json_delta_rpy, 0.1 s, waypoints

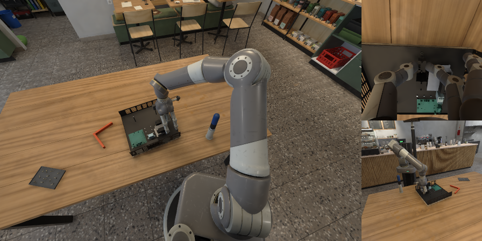R 491 371 59, -2 -1 -100, -80 -60 2, 14, tips 0 -19 176, 30 100 174, 0 17 178, -30 100 174. Base. Head 12 56. Camera 9 172 791, 55 12 -83, 21 -98 0

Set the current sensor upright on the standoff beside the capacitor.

{"arm": {"position": {"x": -0.2, "y": 0.5, "z": -5.6}, "rotation": {"roll": 0.2, "pitch": -0.1, "yaw": -0.1}, "grip": 0.01, "thumb": {"thumb_x": 0.0, "thumb_y": 5.2, "thumb_z": -1.6}, "index": {"index_x": 0.0, "index_y": -0.1, "index_z": 0.0}, "middle": {"middle_x": 0.0, "middle_y": -8.6, "middle_z": -2.8}, "ring": {"ring_x": 0.0, "ring_y": 0.7, "ring_z": -0.3}}, "base": {"forward": 0.0, "left": 0.0, "turn_left": -0.1}, "head": {"pan": -0.2, "tilt": 0.0}}
